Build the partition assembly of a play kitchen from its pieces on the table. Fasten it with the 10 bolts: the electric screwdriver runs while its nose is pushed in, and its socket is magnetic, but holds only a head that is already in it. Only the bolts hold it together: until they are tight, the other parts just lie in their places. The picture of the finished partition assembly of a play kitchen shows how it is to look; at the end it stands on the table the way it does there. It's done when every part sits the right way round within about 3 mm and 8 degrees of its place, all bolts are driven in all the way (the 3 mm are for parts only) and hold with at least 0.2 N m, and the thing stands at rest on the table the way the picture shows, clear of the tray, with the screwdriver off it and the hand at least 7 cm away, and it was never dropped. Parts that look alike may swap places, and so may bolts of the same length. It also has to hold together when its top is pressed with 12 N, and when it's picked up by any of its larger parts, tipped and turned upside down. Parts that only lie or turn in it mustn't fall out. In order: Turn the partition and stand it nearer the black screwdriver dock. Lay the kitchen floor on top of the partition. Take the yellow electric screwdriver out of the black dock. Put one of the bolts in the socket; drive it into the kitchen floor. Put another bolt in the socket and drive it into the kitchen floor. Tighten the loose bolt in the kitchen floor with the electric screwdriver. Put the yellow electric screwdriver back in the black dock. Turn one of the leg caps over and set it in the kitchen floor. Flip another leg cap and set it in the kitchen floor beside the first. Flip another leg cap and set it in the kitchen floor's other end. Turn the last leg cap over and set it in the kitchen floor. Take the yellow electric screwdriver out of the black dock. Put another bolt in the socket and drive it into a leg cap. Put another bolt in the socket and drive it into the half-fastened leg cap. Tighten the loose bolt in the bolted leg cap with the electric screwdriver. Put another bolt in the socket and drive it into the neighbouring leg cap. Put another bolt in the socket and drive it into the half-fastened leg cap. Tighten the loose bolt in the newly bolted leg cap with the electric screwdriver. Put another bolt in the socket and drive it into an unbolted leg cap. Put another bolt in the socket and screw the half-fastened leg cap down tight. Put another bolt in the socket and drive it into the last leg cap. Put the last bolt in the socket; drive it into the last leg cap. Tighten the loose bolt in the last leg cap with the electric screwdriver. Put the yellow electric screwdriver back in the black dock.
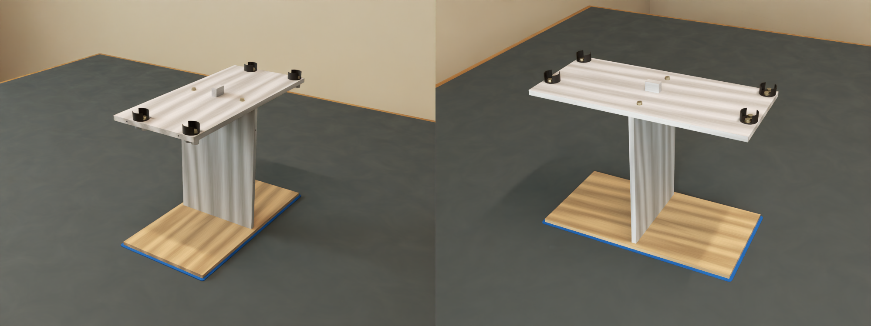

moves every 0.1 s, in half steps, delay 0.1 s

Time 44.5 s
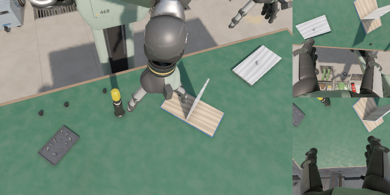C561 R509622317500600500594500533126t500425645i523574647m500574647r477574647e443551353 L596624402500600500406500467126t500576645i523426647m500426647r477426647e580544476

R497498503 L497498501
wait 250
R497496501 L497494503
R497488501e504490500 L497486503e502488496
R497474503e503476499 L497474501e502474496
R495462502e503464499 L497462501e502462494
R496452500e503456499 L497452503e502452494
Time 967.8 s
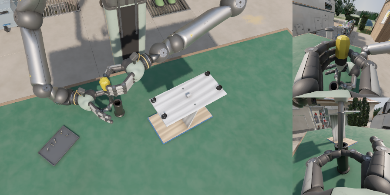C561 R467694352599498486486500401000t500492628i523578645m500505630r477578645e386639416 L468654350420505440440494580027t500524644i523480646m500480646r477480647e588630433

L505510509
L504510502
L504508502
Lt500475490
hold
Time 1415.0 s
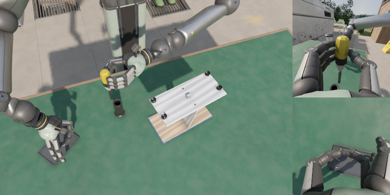C561 R423705315535593490470502405000t500492629i523589639m500503630r477588640e380619390 L469648353420499440440500580027t500524645i523480646m500480646r477480647e586637443

R459520480500516544500
R465524485501514538500
R478526490499510528500
R489526495499506517500
R496520500
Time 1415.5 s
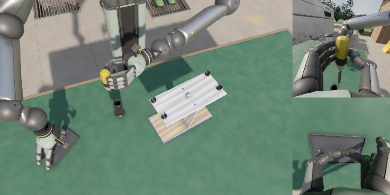C561 R412711309498599489458489410000t500492629i523589639m500503630r477588640e387620383 L469648353420499440440500580027t500524645i523480646m500480646r477480647e586637443

R501514503498500504500
R501508503
hold
hold
R503500503
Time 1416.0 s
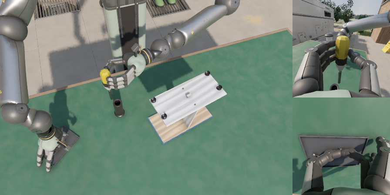C561 R411715308494599489458487410000t500492628i523589639m500503630r477588640e389621382 L469648353420499440440500580027t500524645i523480646m500480646r477480647e586637443

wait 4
Rt500503498
Rt500501499m500499500
Rt500499500m500501500
hold
Rt500498500m500502500
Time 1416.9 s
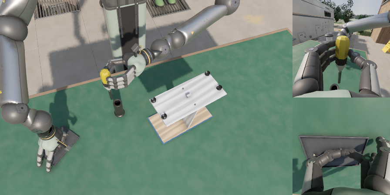C561 R411715308494599489458487410000t500492628i523589639m500504630r477588640e389621382 L469648353420499440440500580027t500524645i523480646m500480646r477480647e586637443

hold
Rt500496500m500504500
Rt500495500
Rt500495500
Rt500495501m500501500
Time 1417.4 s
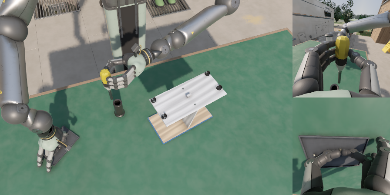C561 R411715308494599489458487410002t500488628i523589639m500508630r477588640e389621382 L469648353420499440440500580027t500524645i523480646m500480646r477480647e586637443

Rt500495501i500501499m500502500r500501499
Rt500495501i500507495m500504500r500507495
Rt500495502i500510493r500511492
Ri500510493r500511492
Rt500496502i500508495r500508494
Rt500497502i500504497
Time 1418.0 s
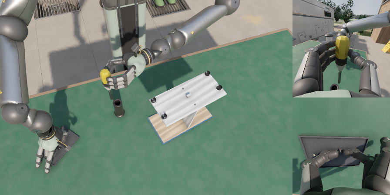C561 R411715308494599489458487410010t500484628i523597633m500512630r477597633e389621382 L469648353420499440440500580027t500524645i523480646m500480646r477480647e586637443

R500498504i500503498r500502498
R500492504r500501499
R501484503503500499500t500498502
R500476500509500495500t500501501r500503497
R500474500514500493500t500504500r500503497
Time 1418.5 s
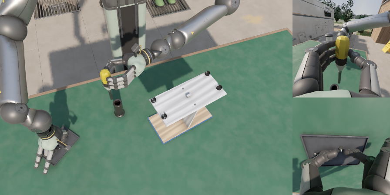C561 R411714309494599490458488410013t500481630i523603629m500512630r477600631e389620382 L469648353420499440440500580027t500524645i523480646m500480646r477480647e586637443

R501480503
R503486503t500504499r500503497
R500490504t500502499
hold
hold
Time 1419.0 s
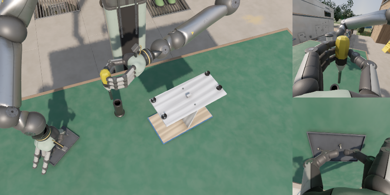C561 R411710308497600496458495410009t500485629i523603629m500512630r477600631e391618379 L469648353420499440440500580027t500524645i523480646m500480646r477480647e586637443

hold
hold
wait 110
R501502503
R499512502
R499518502
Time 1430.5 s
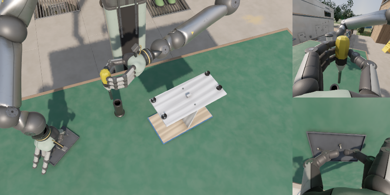C561 R411711308497600496458495410009t500486629i523603629m500512630r477600631e391618379 L469648353420499440440500580027t500524645i523480646m500480646r477480647e586637443

R501516503
R501512503
R500506504
R500502504
hold
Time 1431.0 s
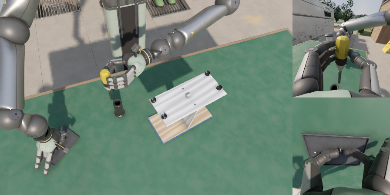C561 R411715308497600496458495410009t500486629i523603629m500512630r477600631e393620379 L469648353420499440440500580027t500524645i523480646m500480646r477480647e586637443

hold
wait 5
R501500503
R501504503
R503508503
R501508503
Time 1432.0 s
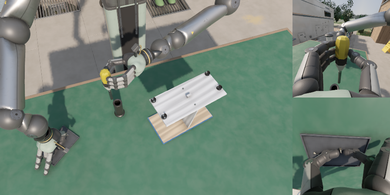C561 R411716308497600496458495410008t500486628i523603629m500512630r477600631e393620379 L469648353420499440440500580027t500524645i523480646m500480646r477480647e586637443

R501510503m500500501
Rt500499502r500502498
R501508503t500502502m500497501
Rt500503502m500496501
hold
Rt500502502m500496501
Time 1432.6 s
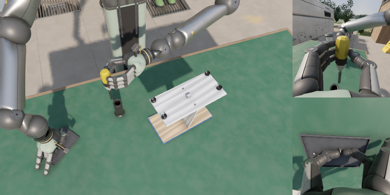C561 R411716308498600496457495410002t500489627i523603629m500509629r477600632e393620378 L469648353420499440440500580027t500524645i523480646m500480646r477480647e586637443

Rt500502502m500496501
Rt500502502
Rt500497502m500501501
Rt500499500m500498499r500502498
Rt500500499i500497503m500496498r500499500
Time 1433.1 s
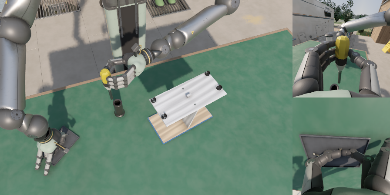C561 R411716308498600496457495410000t500491627i523603629m500506629r477600632e393620378 L469648353420499440440501580027t500524645i523480646m500480646r477480647e586637443

Rt500500501i500495504m500497499r500498501
Rt500501501i500494505m500496499r500498502e509512504
Rt500502501i500494505r500498501
Rt500502500i500494505m500495498r500498501
R501506507t500503500i500494505m500494498r500497502
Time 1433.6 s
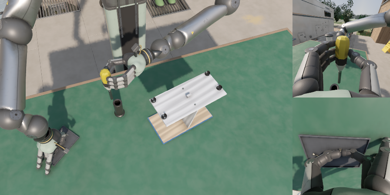C561 R411716308498600496457495410000t500490626i523597634m500506629r477594636e394621379 L469648353420499440440500580027t500524645i523480646m500480646r477480647e586637443

R501504507i500495504r500497502
R501502507i500496503m500494497r500497502
R501500507
R501494507t500504499i500497502m500493497
R501486507r500498501
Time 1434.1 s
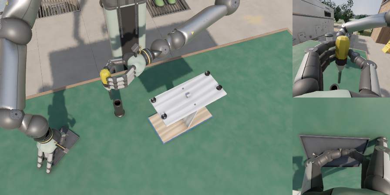C561 R411716308497600495458494410000t500490628i523592638m500505629r477590639e393621379 L469648353420499440440500580027t500524645i523480646m500480646r477480647e586637443

R502476505t500504498
R500466504i500499501m500494496
R501470503i500498501
R500484504i500499501
R501494503
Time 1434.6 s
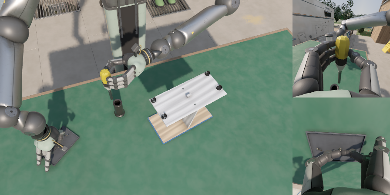C561 R411710308497600496458495410000t500491628i523589640m500505630r477584643e391620380 L469648353420499440440500580027t500524645i523480646m500480646r477480647e586637443

hold
Ri500503498
hold
hold
Rm500496498
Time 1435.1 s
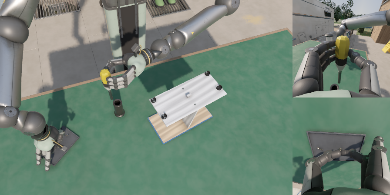C561 R411710308497600496458495410000t500491628i523587641m500505630r477584643e391620379 L469648353420499440440500580027t500524645i523480646m500480646r477480647e586637443

Rt500503499i500505497r500508495
Ri500506496r500509494
Ri500506496r500509494
Ri500504497
Rt500503498r500505496
hold
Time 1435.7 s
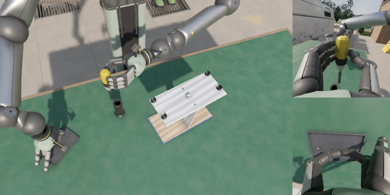C561 R411710308497600496458495410000t500491628i523592638m500505630r477591638e391620379 L469648353420499440440500580027t500524645i523480646m500480646r477480647e586637443

Ri500502498
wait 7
Lt500475490
hold
hold
hold
hold
hold
hold
Rm500496498
hold
hold
hold
hold
hold
R507494505501498494500 L501498498502500501500
R512490507499494487500 L501498494506500501500
R521486511497490477500 L499498487512500499500
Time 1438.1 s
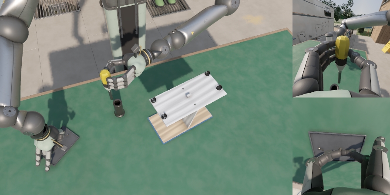C561 R412709309502600496459497409000t500491628i523590639m500505630r477590639e390620380 L469649352420500440440498580027t500524645i523480646m500480646r477480647e586637442

R532482516495488467500 L498500480517500496500
R542480523494486458500 L498500475519500497500
R547478527493484451500 L498500475519500497500e495484467
R551478533492484448500e469500530 L497498481514498497500
R553478538493486447500 L500498489510500498500
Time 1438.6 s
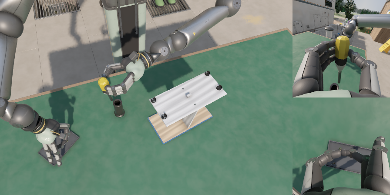C561 R424704315541591493473505404000t500491628i523590639m500505630r477590639e382621389 L468649345420512441440487579027t500524645i523480646m500480646r477480647e585634436

R554480546492488444500 L501498498
R558484552490488443500e485514535 L502496501502500501500
R558486558489490445500
R555486559491492446500 L501496503
R557488564489496445500
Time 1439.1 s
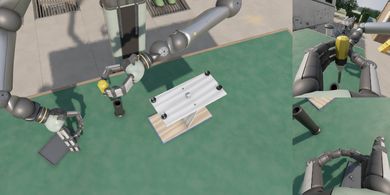C561 R438700327577563493486507401000t500491628i523590639m500504630r477590639e378624398 L468650345420514441440485579027t500524645i523480646m500480646r477480647e585633435

R558486567489498445500t500503498
R558486571488500447500
R559486574486504446500m500497499
R559488569489506451500
R557488560490504458500
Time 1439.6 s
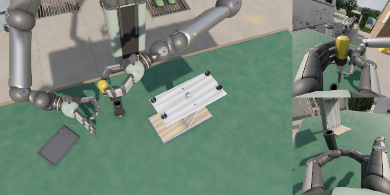C561 R454696345598517488488502401000t500492628i523590639m500504630r477590639e383634410 L467650345420514441440485579027t500524645i523480646m500480646r477480647e585633435

R550490541493504471500
R542492525496502483500
R529494513498500490500
R517498505
R510498502
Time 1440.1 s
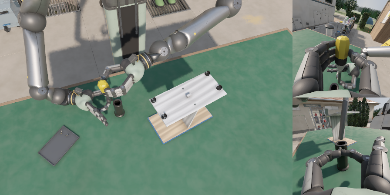C561 R464694352599497486486500401000t500492628i523590639m500504630r477590639e389640415 L468650345420514441440485579027t500524645i523480646m500480646r477480647e585633435

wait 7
Rt500504498
hold
hold
Rm500496498
hold
hold
hold
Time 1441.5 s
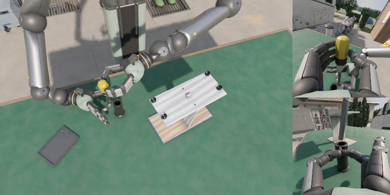C561 R465694352599497486486500401000t500492628i523590639m500505631r477590639e390641415 L467650345420514441440486579027t500524645i523480646m500480646r477480647e585633435

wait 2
R504496502
R508496501
R511496500
R511496500
R508498501
R504500502
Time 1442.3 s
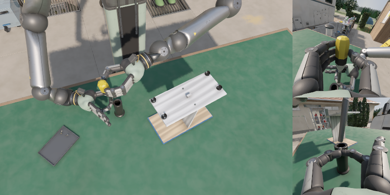C561 R467694352599497486486500401000t500492628i523590639m500505630r477590639e391641415 L467650345420514441440486579027t500524645i523480646m500480646r477480647e585633435

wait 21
Rm500496499
hold
hold
hold
Rt500503497
hold
hold
hold
Rm500497499
L501498503
R505498504 L501510503
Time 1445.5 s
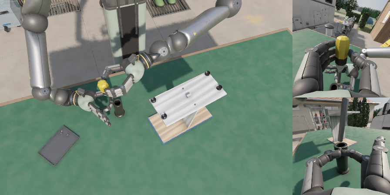C561 R467694351599497486486500401000t500492628i523590639m500504630r477590639e391641415 L467650345420514441440486579027t500524645i523480646m500480646r477480647e585633435

R505498502 L501520503
L503518503
L503510503
L503506503
hold
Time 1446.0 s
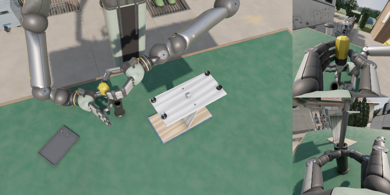C561 R467694351599497486486500401000t500492628i523590639m500504630r477590639e391641415 L467654345420514441440486579027t500524645i523480646m500480646r477480647e584634436

hold
L502498505
L501498507
L503498508
L503498508
L502500510498500499500
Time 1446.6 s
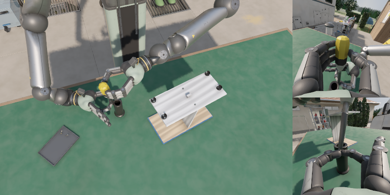C561 R467694351599497486486500401000t500492628i523590639m500504630r477590639e391641415 L468654345420513441440486579027t500524645i523480646m500480646r477480647e584635436

L503500519488500501500
L506500531479500504500
L508502536474500504500e505510528
L510504533475500502500
L509508519484500502500
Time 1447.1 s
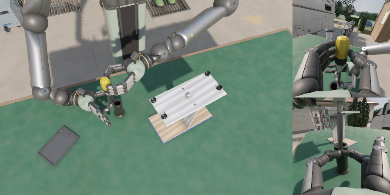C561 R467694351599497486486500401000t500492628i523590639m500504630r477590639e391641415 L468654351420504440440495580027t500524645i523480646m500480646r477480647e585637441

L508512508
hold
L504510502
hold
hold
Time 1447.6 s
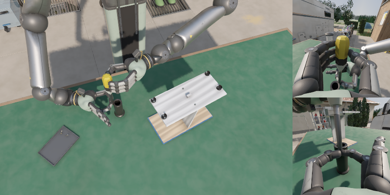C561 R467694351599497486486500401000t500492628i523590639m500504630r477590639e391641415 L469655353420498440440500580027t500524645i523479646m500480646r477480647e585638443

L501500503
R505498502 L499498502
L501498503
hold
hold
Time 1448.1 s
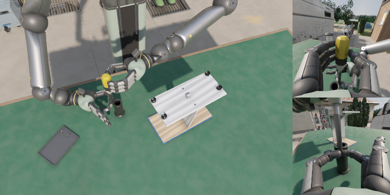C561 R467694351599497486486500401000t500492628i523590639m500504630r477590639e391641415 L469654353420499440440500580027t500524645i523480646m500480646r477480647e585638443

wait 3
Ri500504497
Rt500502499i500502498m500498500r500502499
Rt500499500i500501500m500499500r500501500
Rm500501500
Rt500499500
Rt500499500m500502500
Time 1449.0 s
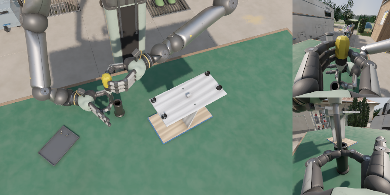C561 R467694351599497486486500401000t500491628i523589640m500505630r477590639e391641415 L469654353420499440440500580027t500524645i523480646m500480646r477480647e585638443

Rt500498500i500499501m500503501
Rt500495500i500498502m500505501r500501499
Ri500498501m500506501
Rt500497500i500501500m500506502
Rt500501500m500506502
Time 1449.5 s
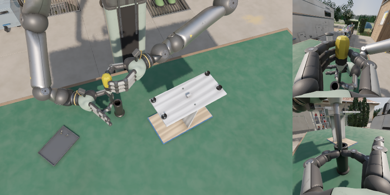C561 R468694351599497486486500401005t500486628i523586642m500509629r477587641e391641415 L469654353420499440440500580027t500524645i523479646m500480646r477480647e585638443

Rm500504502
Ri500501500
Ri500501500m500501502 L499496502
L499492502
Rm500500501 L499486502
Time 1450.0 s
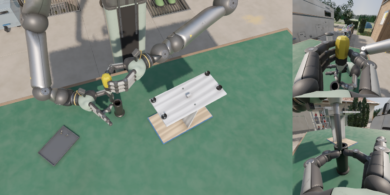C561 R467694351599497486486500401006t500488628i523590640m500512630r477586642e391641415 L469654353420499440440500580027t500524645i523480646m500480646r477480647e585638443

Rm500499501 L501478503
L501474503
Rm500499501 L501472503
L500476504
Rm500498500
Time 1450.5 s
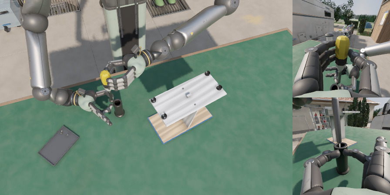C561 R467694351599497486486500401005t500488628i523590639m500511631r477586642e391641415 L468649353420499440440500580027t500524645i523480646m500480646r477480647e586637443

hold
hold
Rm500497499
hold
hold
Rm500498500
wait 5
Lr500514496
hold
hold
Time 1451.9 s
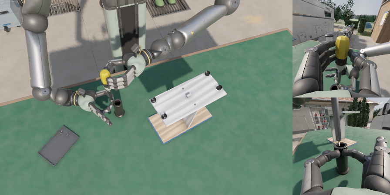C561 R467694351599497486486500401003t500488628i523590639m500509630r477586642e391641415 L468648353420499440440500580027t500524645i523480646m500480646r477480647e586637443

Lr500514495
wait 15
Rm500499499
hold
hold
hold
hold
Rm500500501
hold
Rm500501501
hold
Rm500501501
hold
Rm500501502
hold
hold
hold
hold
Rm500502502
hold
hold
hold
Re492498503
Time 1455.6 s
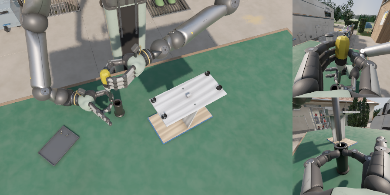C561 R467694351599497486486500401003t500488628i523590639m500509630r477586642e391641415 L468648353420499440440501580027t500524645i523480646m500480646r477480647e586637443

Re480490502
Re474482500
Rm500502502e473480497
Re476480496
Re476480494
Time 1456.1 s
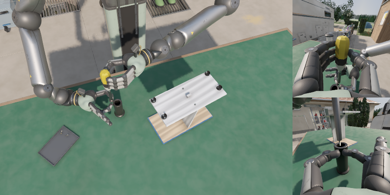C561 R467694351599497486486500401003t500488628i523590639m500509630r477586642e384637415 L468648353420499440440501580027t500524645i523480646m500480646r477480647e586637443

Re478480495
Re479480493
Re482480490
R501498503t500501501i500513490m500498501r500516487e486484492 L505496502
R496496505t500504501m500495500 L514494504
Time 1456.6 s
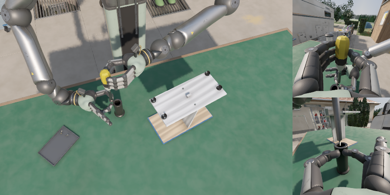C561 R467694352599497486486500401004t500488628i523590639m500510631r477586642e379633413 L469648353420499440440500580027t500524645i523480646m500480646r477480647e586637443

R490494507499502502500 L524490506e521486503
R487486514t500504500m500495499 L538484512
R489478526497502501500t500499500m500499499 L553480514502502501500
R498466540495504502500t500501499i500499500m500496498r500504496 L564478519i500513496
R511456555493506506500t500503498i500496503m500493496r500501499 L573474519502502501500
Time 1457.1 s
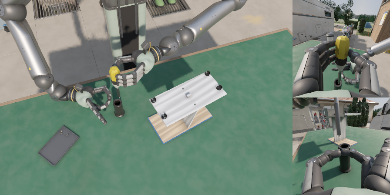C561 R465691355599498485485499401000t500491629i523602630m500506631r477598634e375629416 L478645355420499441441499580027t500524645i523480646m500480646r477480647e593633446

R527452568492506508500t500505497i500494505m500491495r500497502 L575474522
R540454574494504508500i500494505r500495504 L576470520502502501500e557456529
R551458573495504507500i500494505r500496503e478478545 L574472519502504501500
R561464566495506507500i500493505r500498502 L576474516
R569470556497508507500i500493504r500498501 L575474518502502501500
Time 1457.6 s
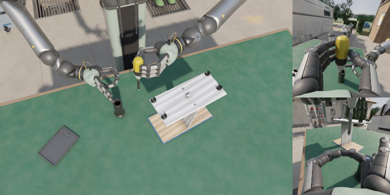C561 R476678375598505479480491402000t500491628i523594636m500504630r477591639e365622434 L501638360418501442442498582027t500524645i523479646m500480646r477480647e611620457

R576472546498510504500i500493504r500498501 L574472519
R583474539499510502500i500493504 L574472519502502501500
R588478530502512501500i500493504 L573472519
R592478519503514499500i500493504r500503498 L573472517
R595478513503514499500i500493504 L573474517500502500500
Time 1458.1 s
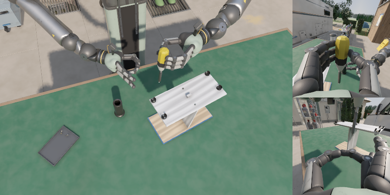C561 R500672384595507469469492405000t500491628i523583643m500504630r477585643e375632445 L522631365418501443443496582027t500524645i523479646m500480646r477480647e621607469

R598480510503514499500 L575474518e527448534
R596482509503516497500 L576476516500502500500
R593482508505516498500 L574478515
R593484508507518499500i500499500 L574478515
R594488509506520501500e601532538 L574480515498500499500
